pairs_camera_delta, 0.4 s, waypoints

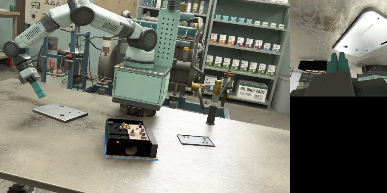R -452 -8 1345, 47 88 12, -12 -8 99, 6. Camera 501, 14 -96 -26

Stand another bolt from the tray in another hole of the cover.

position x=-49 y=+15 z=+77 rotation rx=+5.5 ry=+25.9 rz=+7.7 grip=-6
